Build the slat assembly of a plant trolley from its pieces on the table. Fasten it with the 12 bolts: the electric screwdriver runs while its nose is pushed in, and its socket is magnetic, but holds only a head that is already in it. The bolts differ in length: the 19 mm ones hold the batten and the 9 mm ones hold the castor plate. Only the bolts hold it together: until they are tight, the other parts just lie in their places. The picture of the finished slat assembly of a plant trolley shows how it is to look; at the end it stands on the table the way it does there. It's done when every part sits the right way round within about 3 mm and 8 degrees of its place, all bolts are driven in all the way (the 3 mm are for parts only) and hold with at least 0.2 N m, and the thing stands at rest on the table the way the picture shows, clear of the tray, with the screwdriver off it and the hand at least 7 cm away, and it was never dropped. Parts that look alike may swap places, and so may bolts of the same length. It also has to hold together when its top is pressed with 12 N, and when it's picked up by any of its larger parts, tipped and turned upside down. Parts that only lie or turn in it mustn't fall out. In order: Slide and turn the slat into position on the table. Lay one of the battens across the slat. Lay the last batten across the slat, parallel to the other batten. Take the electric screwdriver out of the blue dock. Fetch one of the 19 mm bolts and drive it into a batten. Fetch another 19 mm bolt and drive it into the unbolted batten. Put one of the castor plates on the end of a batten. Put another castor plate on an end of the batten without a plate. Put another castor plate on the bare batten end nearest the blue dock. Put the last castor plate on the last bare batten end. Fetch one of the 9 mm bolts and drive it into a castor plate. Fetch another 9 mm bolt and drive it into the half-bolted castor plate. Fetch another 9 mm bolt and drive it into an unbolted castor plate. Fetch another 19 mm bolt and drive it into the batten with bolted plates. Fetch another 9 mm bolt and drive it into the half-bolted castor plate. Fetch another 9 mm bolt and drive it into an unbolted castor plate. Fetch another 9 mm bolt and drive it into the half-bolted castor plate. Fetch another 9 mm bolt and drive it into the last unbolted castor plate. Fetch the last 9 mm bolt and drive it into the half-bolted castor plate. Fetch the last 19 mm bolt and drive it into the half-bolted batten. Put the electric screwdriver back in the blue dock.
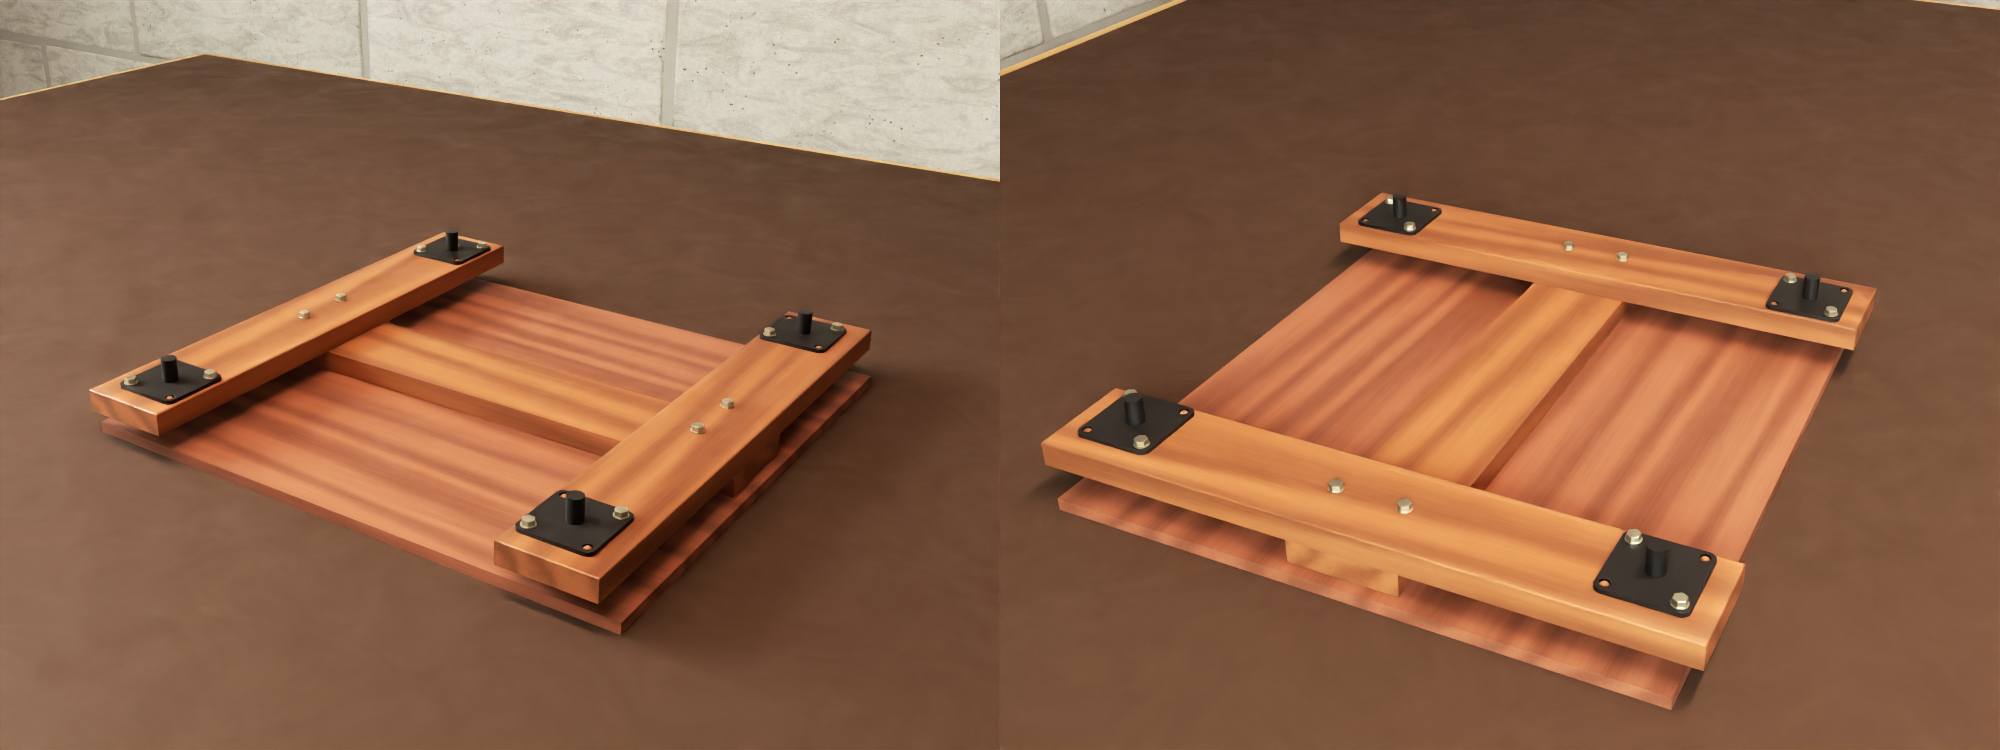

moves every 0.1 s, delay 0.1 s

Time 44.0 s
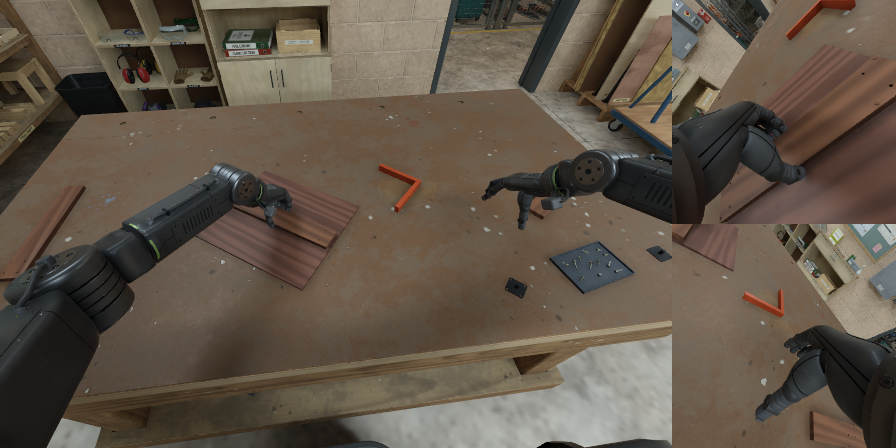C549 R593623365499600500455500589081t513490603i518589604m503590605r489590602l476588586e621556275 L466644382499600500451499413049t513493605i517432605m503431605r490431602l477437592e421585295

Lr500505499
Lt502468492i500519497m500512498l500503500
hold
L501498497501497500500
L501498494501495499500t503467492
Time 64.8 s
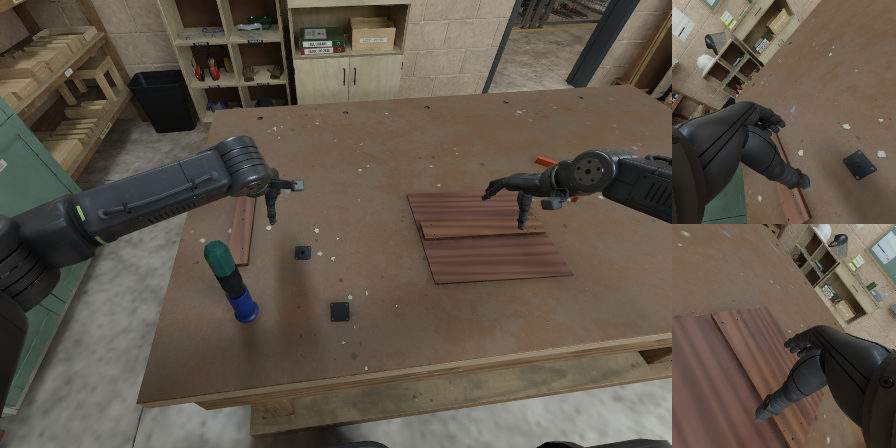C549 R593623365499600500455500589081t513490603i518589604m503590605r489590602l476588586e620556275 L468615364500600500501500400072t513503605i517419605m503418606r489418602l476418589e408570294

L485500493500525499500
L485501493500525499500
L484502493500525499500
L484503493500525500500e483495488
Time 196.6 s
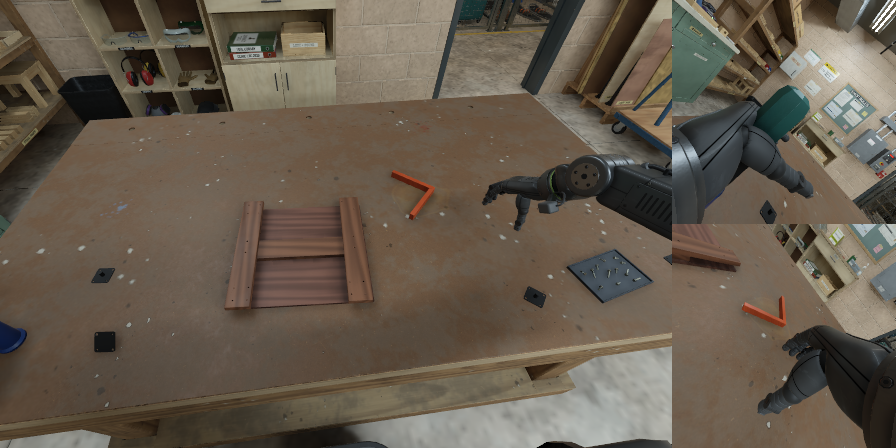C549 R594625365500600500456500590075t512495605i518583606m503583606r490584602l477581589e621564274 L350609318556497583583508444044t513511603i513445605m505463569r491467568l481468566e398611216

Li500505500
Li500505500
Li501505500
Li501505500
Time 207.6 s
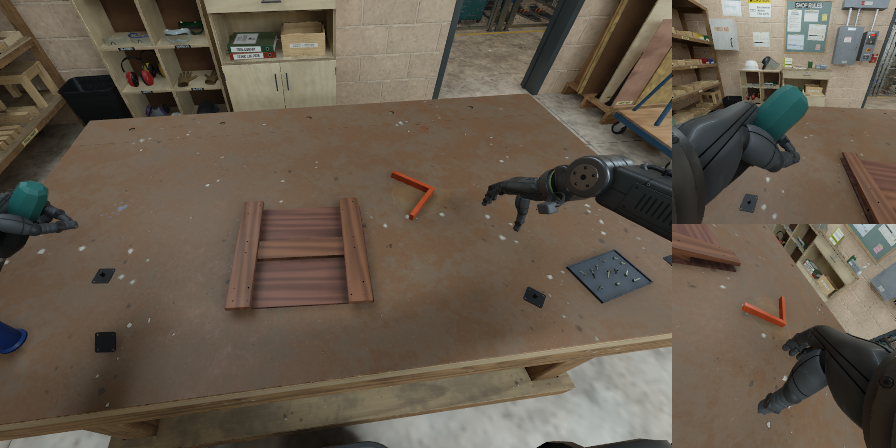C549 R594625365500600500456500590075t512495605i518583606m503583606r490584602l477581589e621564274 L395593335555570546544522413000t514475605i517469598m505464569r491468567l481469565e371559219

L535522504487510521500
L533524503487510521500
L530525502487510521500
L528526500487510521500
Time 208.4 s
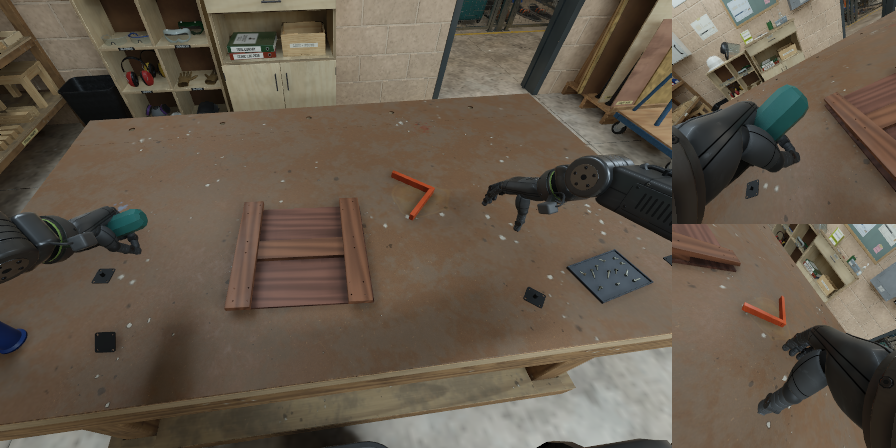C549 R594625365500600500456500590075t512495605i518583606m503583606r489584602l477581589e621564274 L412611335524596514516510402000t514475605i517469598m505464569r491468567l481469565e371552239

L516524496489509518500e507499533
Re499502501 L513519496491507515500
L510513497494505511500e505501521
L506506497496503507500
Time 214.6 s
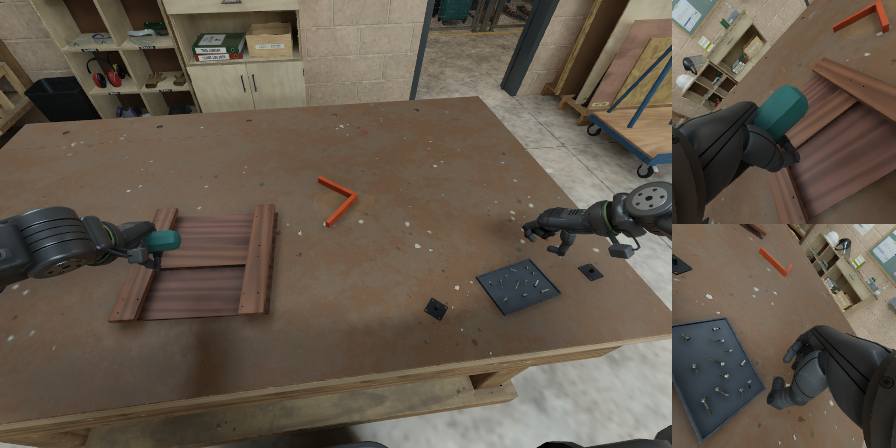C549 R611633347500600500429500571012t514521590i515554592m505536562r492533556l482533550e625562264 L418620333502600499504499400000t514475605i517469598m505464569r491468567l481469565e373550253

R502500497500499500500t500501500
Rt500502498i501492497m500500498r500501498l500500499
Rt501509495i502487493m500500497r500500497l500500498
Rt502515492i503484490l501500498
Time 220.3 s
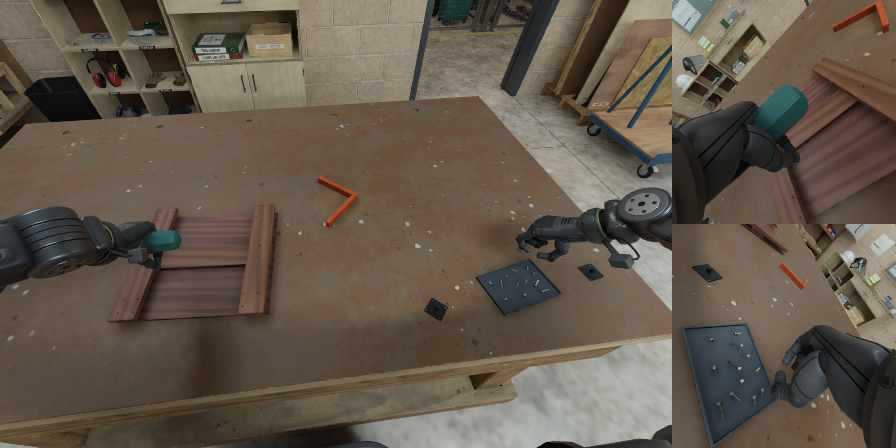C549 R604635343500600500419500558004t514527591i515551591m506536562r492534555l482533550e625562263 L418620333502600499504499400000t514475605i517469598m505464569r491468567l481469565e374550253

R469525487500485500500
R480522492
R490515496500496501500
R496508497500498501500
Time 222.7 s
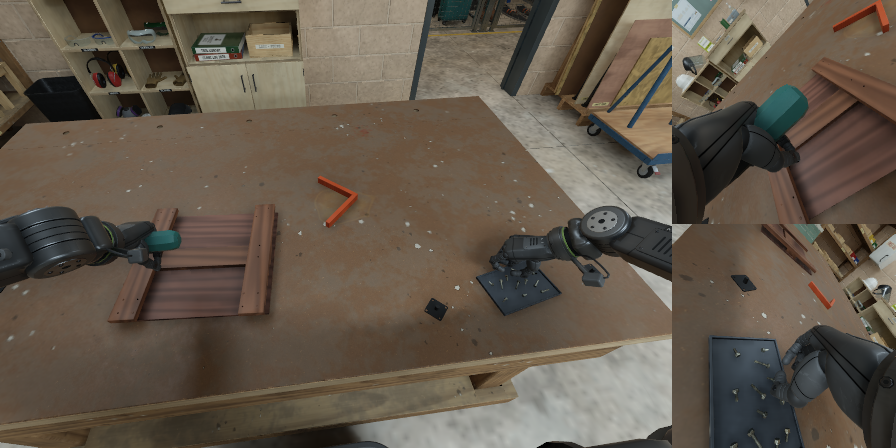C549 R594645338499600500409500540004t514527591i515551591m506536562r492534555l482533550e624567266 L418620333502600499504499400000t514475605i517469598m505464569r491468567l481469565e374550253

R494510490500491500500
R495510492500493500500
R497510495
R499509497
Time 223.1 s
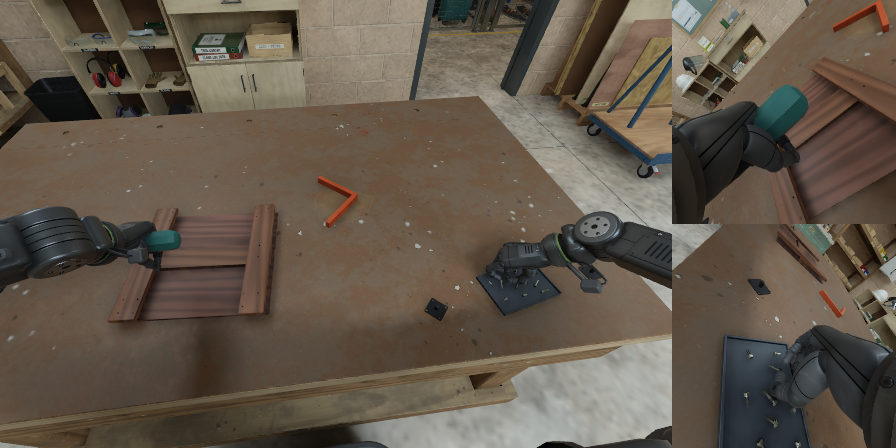C549 R592648336499600500405499532004t514527591i515551591m506536562r492534555l482533550e623568267 L418620333502600499504499400000t514475605i517469598m505464569r491468567l481469565e374550253

hold
hold
hold
hold
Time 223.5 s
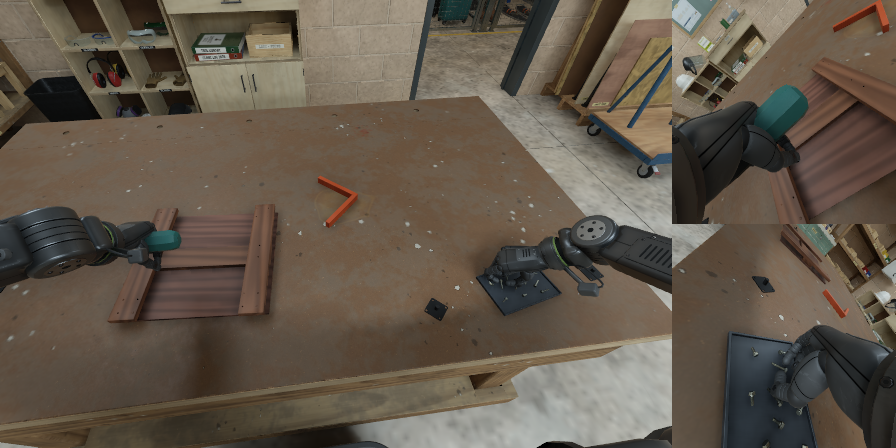C549 R592650335499600500405500531004t514527591i515551591m506536562r492534555l482533550e623569267 L418620333502600499504499400000t514475605i517469598m505464569r491468567l481469565e374550253

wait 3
R499500499
hold
R500501499
R500501499
hold
Rt500502500i500499501
Rt500502499i500498500
Rt501505498i501496498m500500498r500501498l500500498
Rt501506498i501495498m500500497r500500497
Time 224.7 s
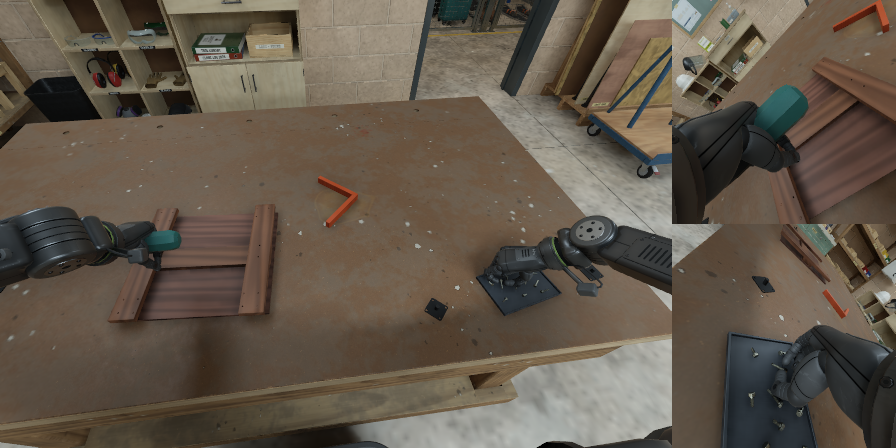C549 R592650335499600500405500531001t515529590i515550591m506536562r492534555l482533550e623569267 L418620333503600499504499400000t514475605i517469598m505464569r491468567l481469565e374550253

Rt500503499i500497499l501500498
Rt500503499i500498499m500500497r500500498l501500498
Ri500498500m500500497r500500498
R500500499t500501500i500499500r500500498l500500498
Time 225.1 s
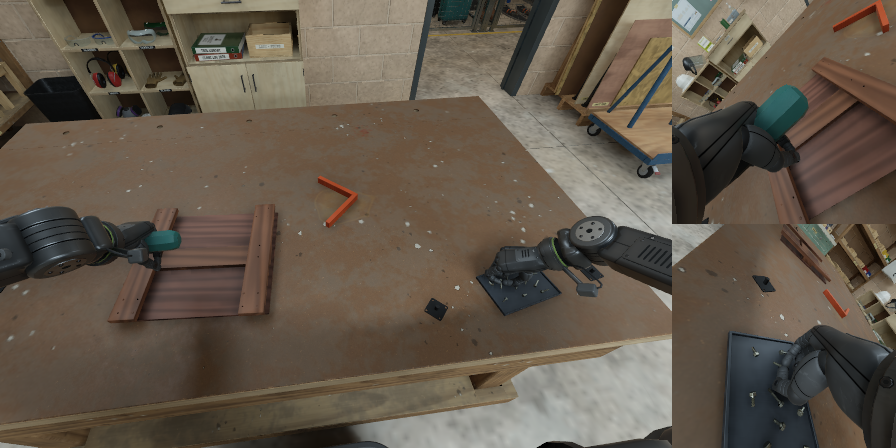C549 R592651335499600500405500531000t515533589i516546589m506536559r492534552l483533547e623569267 L418620333502600499504499400000t514475605i517469598m505464569r491468567l481469565e374550253

Rt500501500i500498500m500500498r500500498l500500498
R500501499m500501498
Rt500502500r500501499l500501499
Rt500501500i500499500
hold
Rt500502500r499501499
Ri500498500
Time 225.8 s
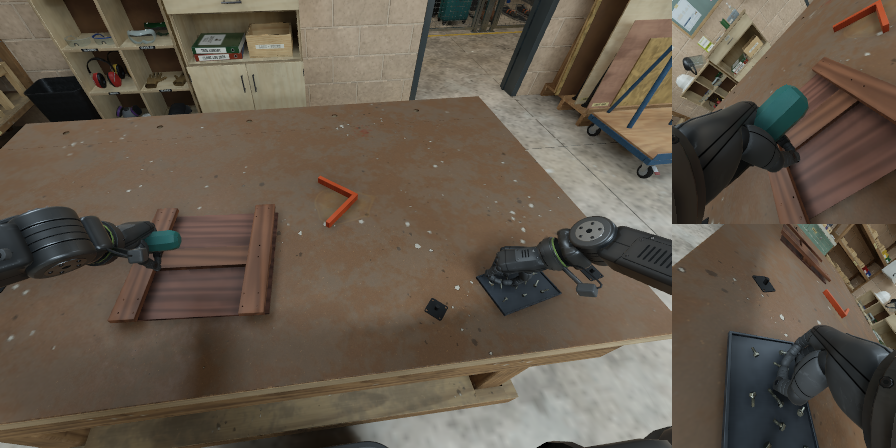C549 R592651335499600500405500531000t515534589i516545590m506537555r492535549l482534545e623569267 L418620333503600499504499400000t514475605i517469598m505464569r491468567l481469565e374550253

hold
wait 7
Re498520490
R500500499
R501499498
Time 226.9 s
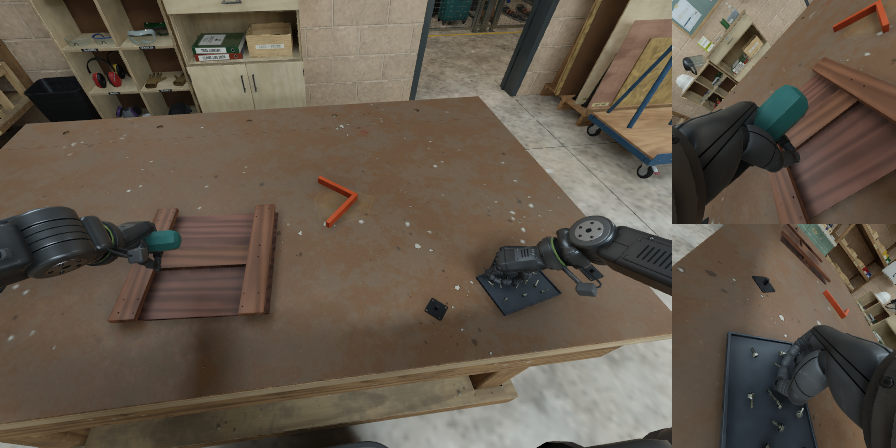C549 R591651336499600500405499530000t515534589i516545590m506537555r491535549l482534545e623570267 L418620333503600499504499400000t514475605i517469598m505464569r491468567l481469565e374550253

R502496498l500500499
R501494498
R501491498
R500488499
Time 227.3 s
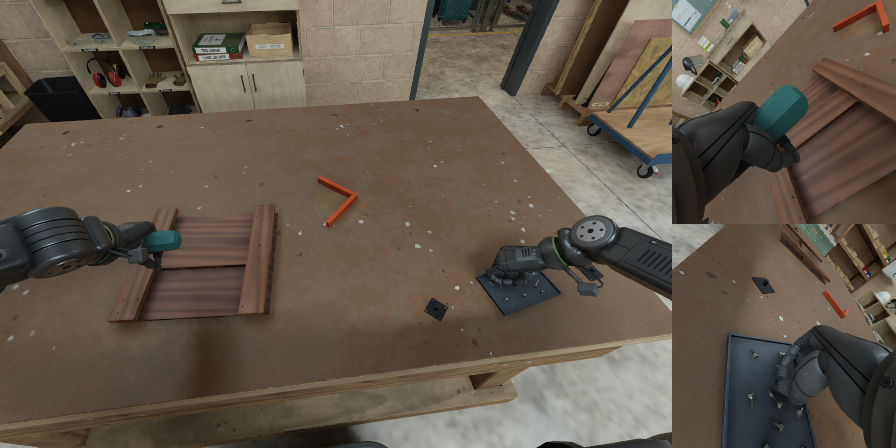C549 R591650335499600500405500531000t515534589i516545591m506537555r491535549l482534544e622574265 L418620333502600499504499400000t514475605i517469598m505464569r491468567l481469565e374550253

R500486499l500500501
R500484499r500500501
R501486498m500500501
R501490498
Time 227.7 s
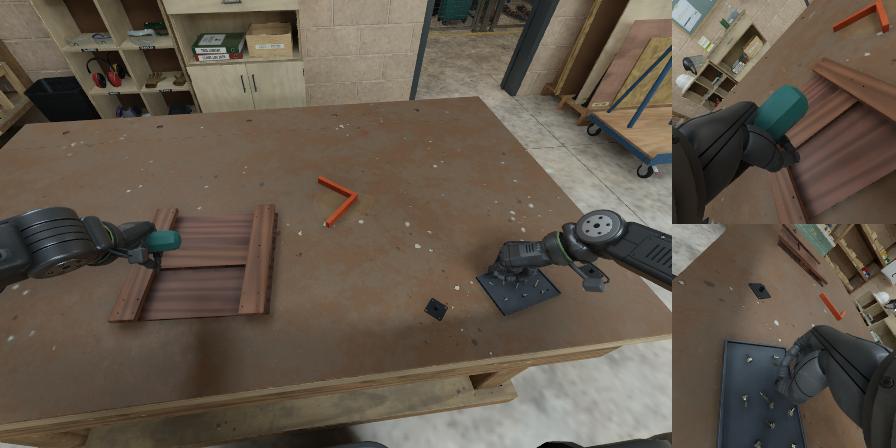C549 R592646335500600500405500531000t515534589i516545591m506537555r491535549l481534545e623571264 L418620333502600499504499400000t514475605i517469598m505464569r491468567l481469565e374550253

Rl501500500
hold
R500499499
hold
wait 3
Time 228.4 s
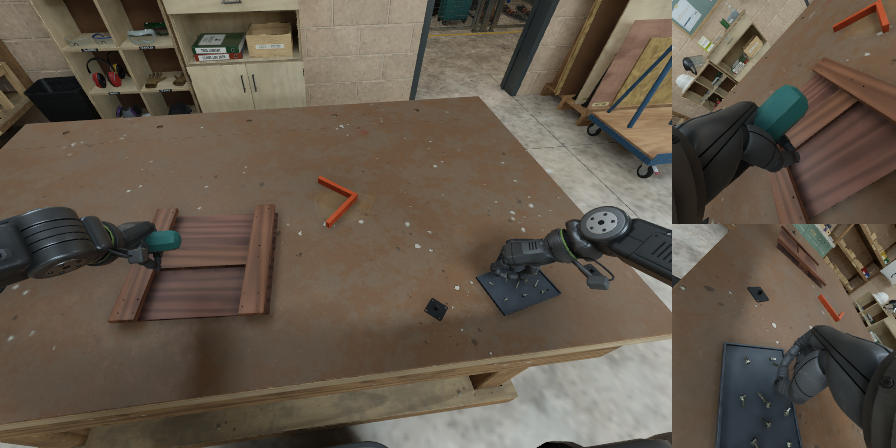C549 R592644335499600500405500531000t515534589i516545591m506537556r491535550l482534545e624570263 L418620333502600499504499400000t514475605i517469598m505464569r491468567l481469565e374550253

R498498499 L502498499
R494495497 L509497500497499498500
R487491494501501500500 L520496501494497496500
R475492489501502500500 L536494503490495493500
R463494484500503500500 L549493504487494490500
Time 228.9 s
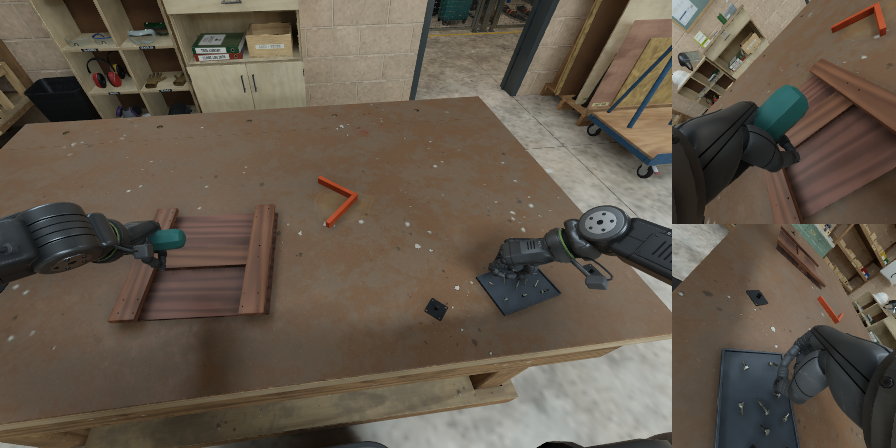C549 R589642334500600500405500531000t515534589i516545591m506537556r491535550l482534545e624569263 L421619333505600496505495400000t514475605i517469598m505464569r491468567l481469565e374550255

R455496481500504500500t500501500 L559494505484493488500
R452497480500505500500 L563494506482492487500e528490551
R450497480500505501500 L565496507481491486500
R449497480500505501500 L565497507481491486500
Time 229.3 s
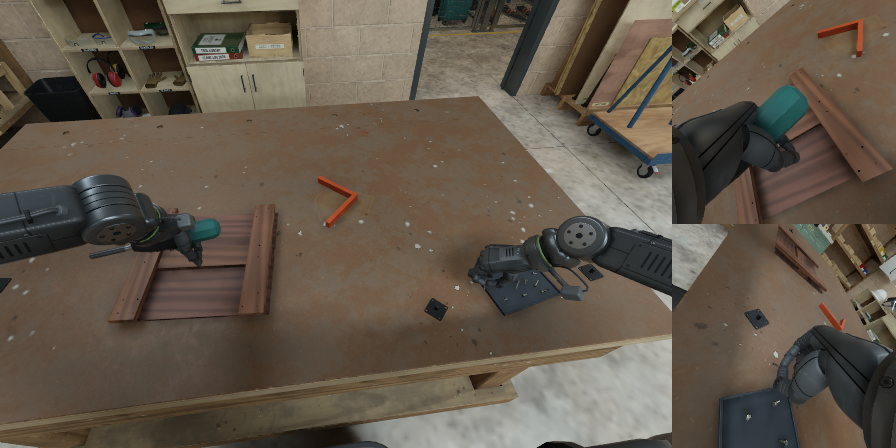C549 R576641329501600500406501535000t515534590i516545591m506537556r491535550l482534545e625566261 L439618335519596479512477403000t514475605i517469598m505464569r491468567l481469565e380548268

R448496480500505501500 L565499507481491486500e536500546
R448495481500505501500 L564500508481492486500
R447495482500505501500 L562501510482491486500
R447495483500505501500 L561501512482491485500
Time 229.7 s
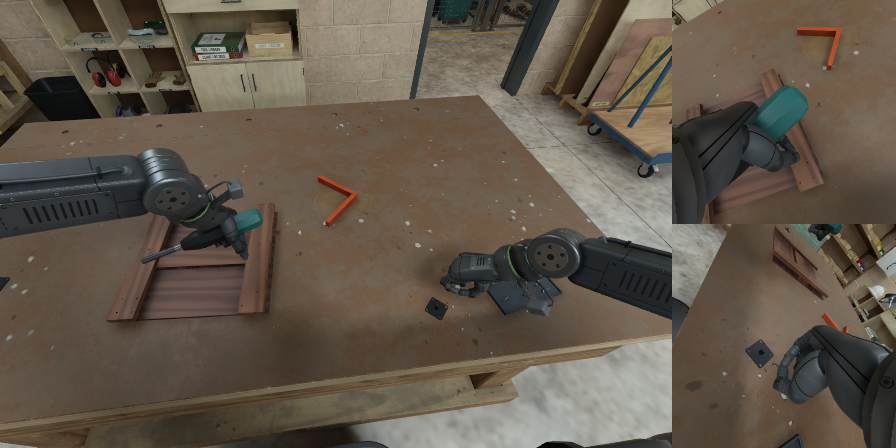C549 R560640323500600500409501541000t515534590i516545591m506537556r491535550l482534545e625567261 L460617336535586462516455412000t514475605i517469598m505464569r491468567l480469565e391546283

R447495484500505501500 L560504513482491485500e540517534
R447495486501506501500 L559506512482491485500
R447495487501506500500 L558509512482491486500
R446494488501507500500 L558512512482491486500
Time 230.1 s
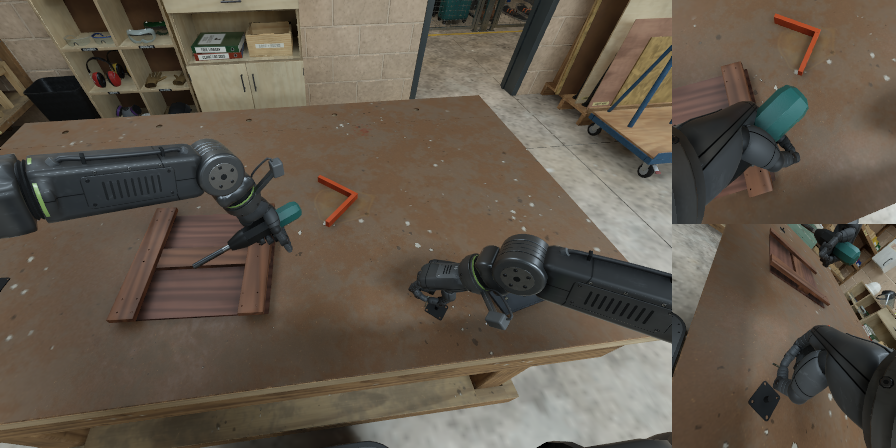C549 R543639319500600500411500546000t515534590i516545591m506537556r491535550l482534545e622574265 L480619340552569450515435425000t514475605i517469598m505464569r491468567l480469565e404551293

R446494489500507500500 L558514513482491486500
R445494491500507501500 L557515513482491486500e550533519
R446495492500507501500 L554515512483491486500
R446495494501507500500i500498499 L549514510485491488500
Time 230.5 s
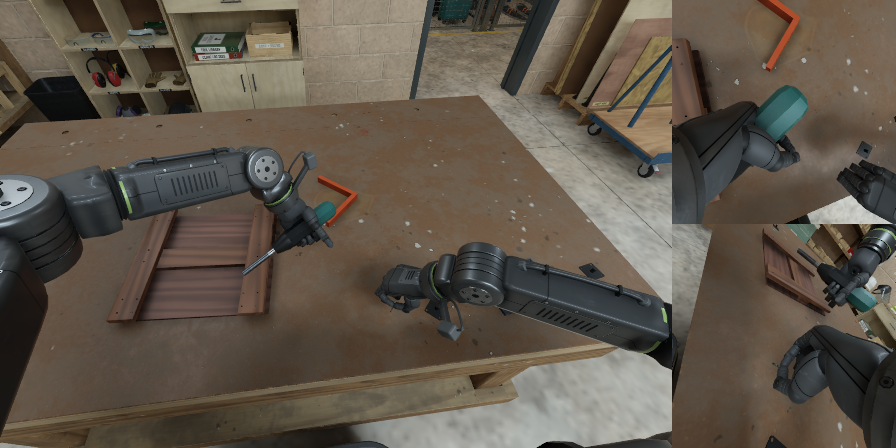C549 R526638316500600500415500552000t515534590i516545591m506537556r491535550l482534545e614587271 L499623343566549443510419442000t514475605i517469598m505464569r491468567l480469565e418562301

R445495496501507500500 L538512508488493490500
R444495498501508500500 L527509505491495493500
R446494501500508500500e447530526 L515506503
R450494503500508499500e451519529 Lt502478493
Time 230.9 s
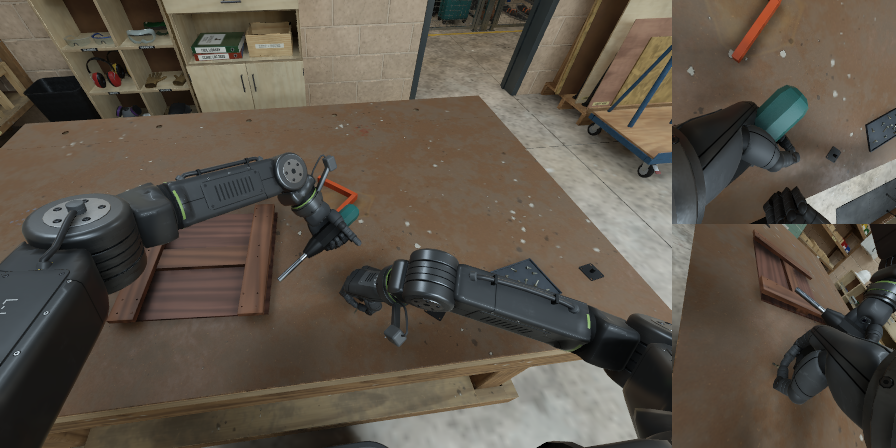C549 R509637315500600500419500559000t515534590i516545591m506537556r491535550l482534545e601600278 L512626346574533442504411454000t514475605i517469598m505464569r491468567l480469565e431570303

R458495504500507499500e460507529
R468496503500505499500e470499526
R480497502 L499499499501499501500
hold
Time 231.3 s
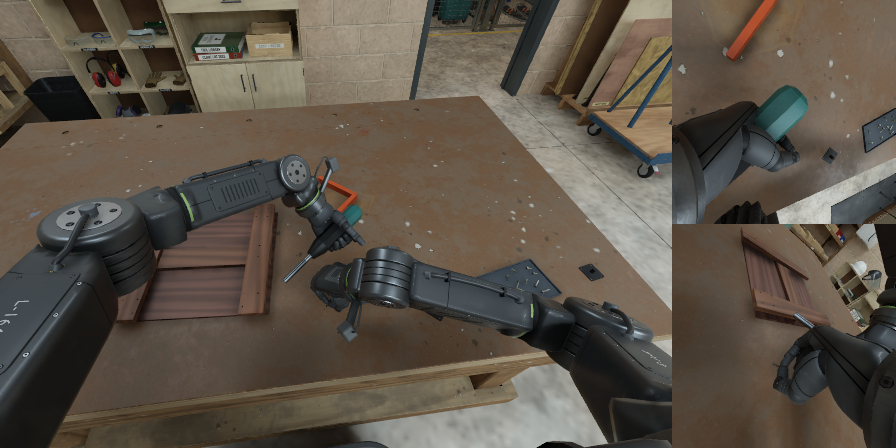C549 R497636317501600499423501564000t515534590i516545591m506537556r491535550l482534545e588604286 L513627346575532442503411455000t514475605i517469598m505464569r491468567l480469565e434572303

hold
hold
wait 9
R498498498e499497504
R492494498e494493511
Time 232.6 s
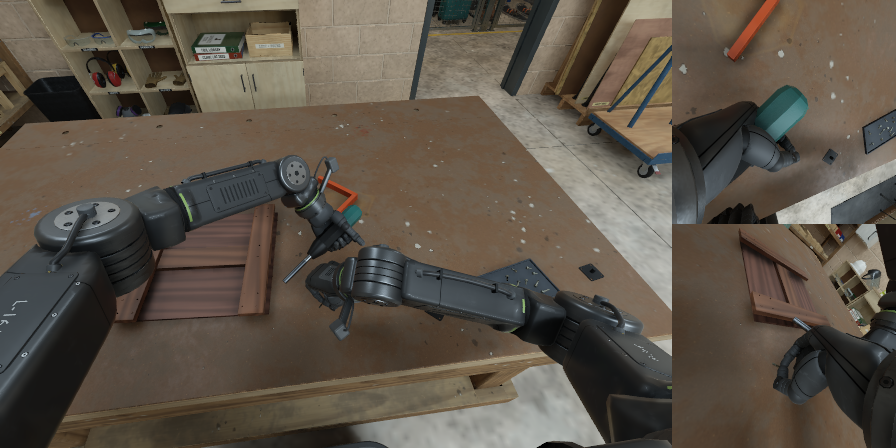C549 R495635317501600499424501565000t515534590i516545591m506537556r491535550l482534545e586604289 L513627346575532443504411455000t514475605i517469598m505464569r491468567l480469565e433572303

R484488498e488487519
R475481498e480481528
R468478499e473476534
R463479501e467472537
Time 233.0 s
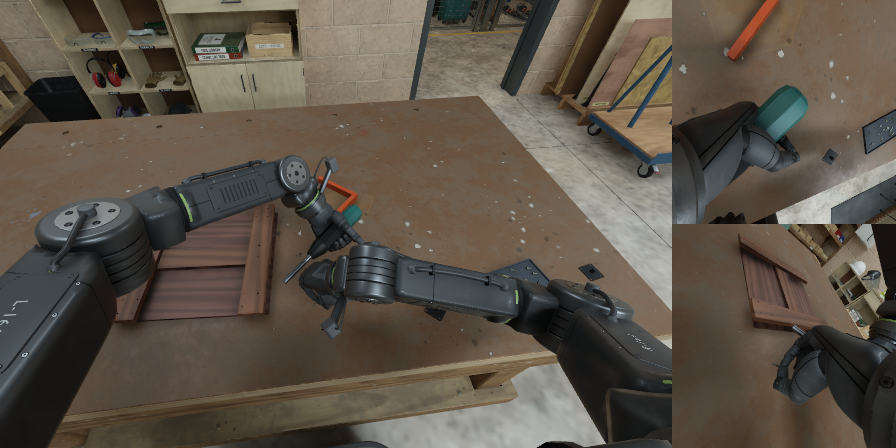C549 R491633317501600499424501565000t515534590i516545591m506537556r491535550l482534545e583601293 L513628346575532443504411455000t514475605i517469598m505464569r491468567l480469565e433572303

R461483506e464469536
R460489512e463468533
R460493517e464467530
R461497521e464472523
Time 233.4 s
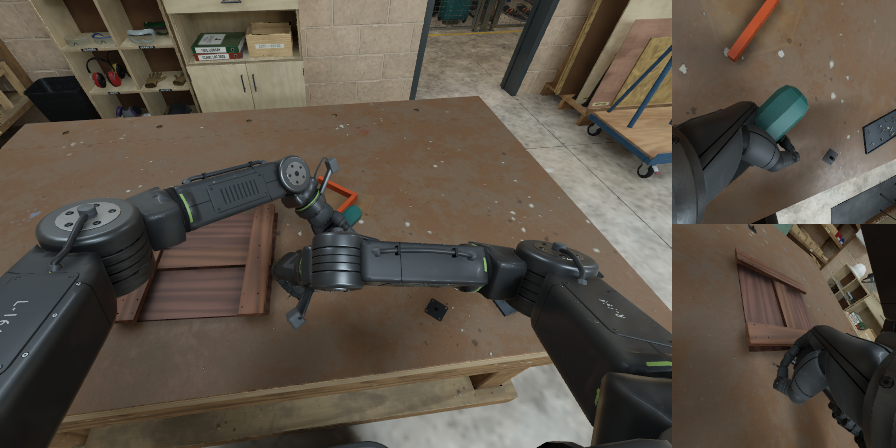C549 R480628319501600499424502565000t515534590i516545591m506537556r491535550l482534545e572592305 L513628346575532443504411455000t514475605i517469598m505464569r491468567l480469565e433572303

R465498521
R472498517
R480498512
hold
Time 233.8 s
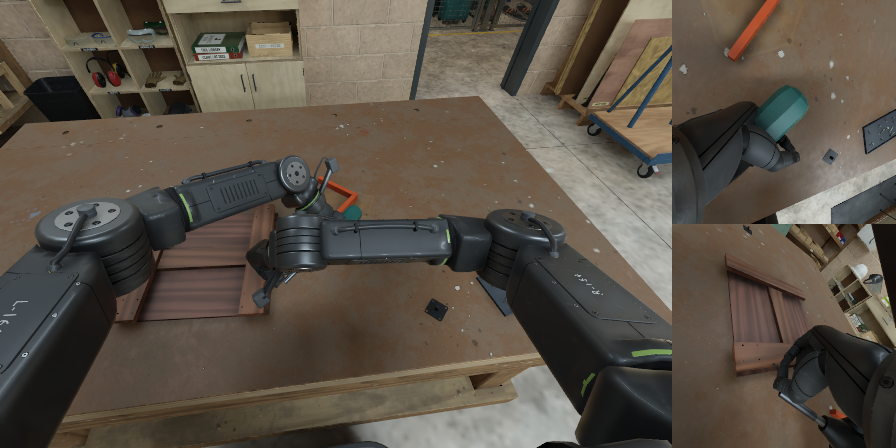C549 R469627325502600499424502565000t515534590i516545591m506537556r491535550l482534545e562585311 L513628346575532443504411455000t514475605i517469598m505464569r491468567l480469565e433572303

hold
hold
hold
hold
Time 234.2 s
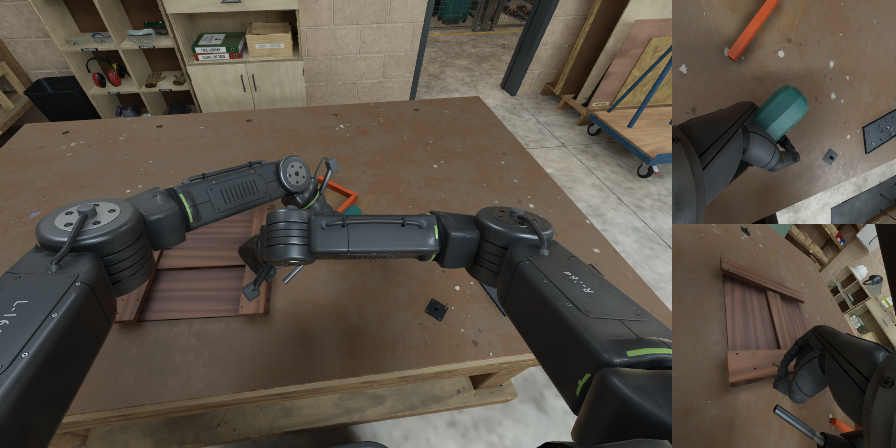C549 R466627327501600499424502565000t515534590i516545591m506537556r491535550l482534545e559585311 L513628346575532443504411455000t514475605i517469598m505464569r491468567l480469565e433572303

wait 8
R502502498
R507506495
R513512491
R518516486500501501500
R520515487
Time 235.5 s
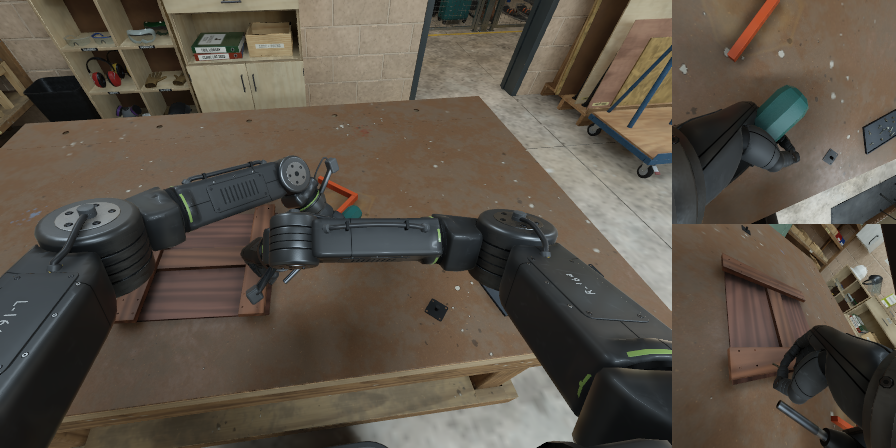C549 R467628326501600499424501565000t515534590i516545591m506537556r491535550l482534545e561586310 L513628346575532443504411455000t514475605i517469598m505464569r491468567l480469565e433572303

R518511491
R513506496500500500500
hold
hold
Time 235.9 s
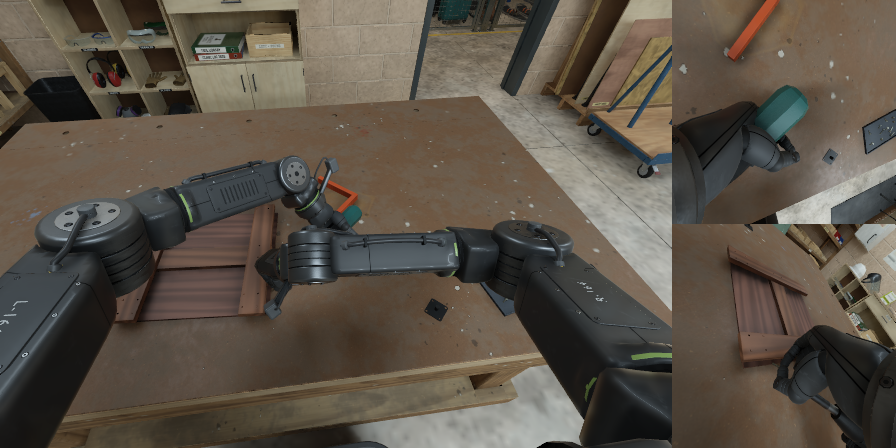C549 R473633324500600499424501565000t515534590i516545591m506537556r491535550l482534545e566588308 L513628346575532443504411455000t514475605i517469598m505464569r491468567l480469565e433572303

R501499499
hold
R500498499
hold
Rt501502500i501496498l500500501
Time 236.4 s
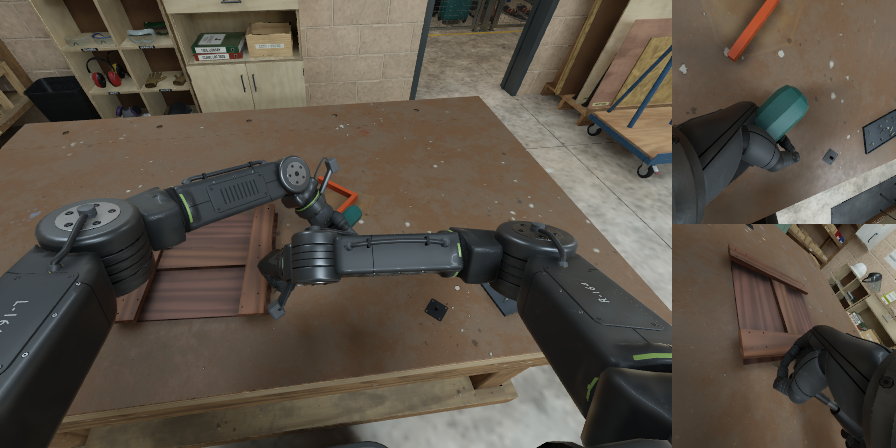C549 R474633324501600499424501565000t515534590i516545591m506537556r491535550l482534545e567588308 L513628346575532443504411455000t514475605i517469598m505464569r491468567l480469565e433572303

R501499500t501506497i501493495
R503499502t502510495i503490493m500500499r500500499l500500499
R504498502i502490493m500500498r500501498
R503498502
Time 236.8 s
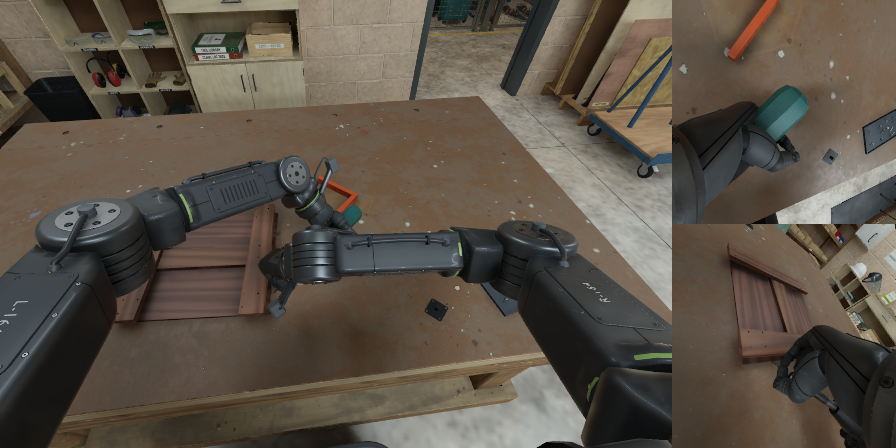C549 R474633324501600499424501565000t515535590i516545591m506537556r491535549l482534545e567588308 L513628346575532443504411455000t514475605i517469598m505464569r491468567l480469565e433572303

R502498502502500498500m500500498r500501498l500501499
R502498502504500496500l500501499
R502498501508500493500i502489492m500501499l500501499e492494505
R501498501510500492500
